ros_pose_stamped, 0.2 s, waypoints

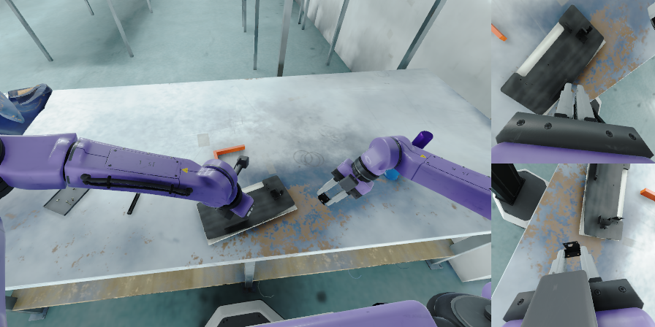R 417 -296 104, 0 49 -87, 80 52 29, 29. L 397 -45 124, 16 -31 -94, -70 -70 11, 10. Base. Camera 125 -11 676, 61 -8 -78, -14 -99 0
right_pose: {position: {x: 0.4170, y: -0.2960, z: 0.1037}, orientation: {x: -0.436, y: -0.864, z: -0.225, w: 0.113}}
right_gripper: {position: 0.0291}
left_pose: {position: {x: 0.3965, y: -0.0454, z: 0.1245}, orientation: {x: 0.913, y: -0.369, z: 0.133, w: 0.116}}
left_gripper: {position: 0.0097}
base: {forward: 0.0000, left: 0.0000, turn_left: 0.000}

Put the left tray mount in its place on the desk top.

right_pose: {position: {x: 0.4258, y: -0.2293, z: 0.1145}, orientation: {x: -0.410, y: -0.853, z: -0.289, w: 0.144}}
right_gripper: {position: 0.0004}
left_pose: {position: {x: 0.3909, y: -0.0534, z: 0.1432}, orientation: {x: 0.939, y: -0.202, z: 0.206, w: 0.188}}
left_gripper: {position: 0.0099}
base: {forward: 0.0001, left: 0.0000, turn_left: 0.000}
